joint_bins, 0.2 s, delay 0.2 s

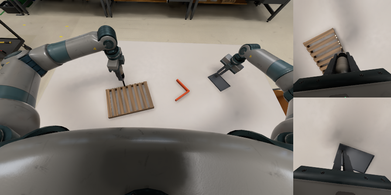R joints 52 56 -65 67 -102 69 59, 640 -540 19, 9 8 -99, -77 -62 -12, 6. L joints 64 39 -74 118 -108 99 -17, 516 171 156, 1 1 -100, 100 -3 1, 36. Torso joints 767. Base. Camera 116 0 709, 42 1 -91, 2 -100 0

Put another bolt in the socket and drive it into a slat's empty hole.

128 128 128 128 128 128 128 21 128 128 128 128 128 128 128 1 128 128 128 128
